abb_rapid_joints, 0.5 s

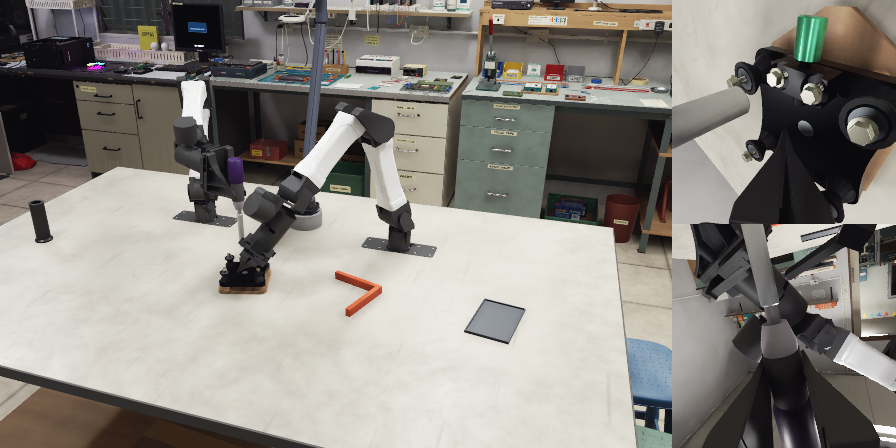R joints 26 -22 139 -17 44 -8, 326 -39 214, 30 95 -12, -95 30 -1, 31. L joints 35 17 114 10 75 52, 381 -16 43, 35 -55 -76, -9 79 -61, 0. Camera 1578 656 777, -86 -30 -41, -33 94 -1
T_ROB_R: MoveAbsJ [25.9,-21.9,139.0,-16.9,44.0,-8.2], vmax, fine, tool0;
T_ROB_R: g_MoveTo 31.0;
T_ROB_L: MoveAbsJ [34.7,17.5,113.8,10.5,75.2,51.8], vmax, fine, tool0;
T_ROB_L: g_MoveTo 0.0;

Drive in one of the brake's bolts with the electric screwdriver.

T_ROB_R: MoveAbsJ [25.2,-20.7,141.7,-19.4,43.6,-8.6], vmax, fine, tool0;
T_ROB_R: g_MoveTo 21.0;
